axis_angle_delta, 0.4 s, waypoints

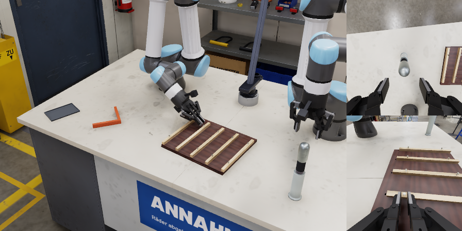R 344 -92 54, 1 79 -62, 100 -1 0, 12. L 540 417 293, 0 -1 -100, -10 -99 1, 63. Camera 1658 631 1026, -71 -46 -54, -54 84 -2

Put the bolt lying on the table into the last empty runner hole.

right position: 0.9 -1.9 2.6; rotation: -0.10 -0.53 0.84 10.1
left position: 0.0 0.0 0.0; rotation: 0.76 0.65 -0.08 0.3
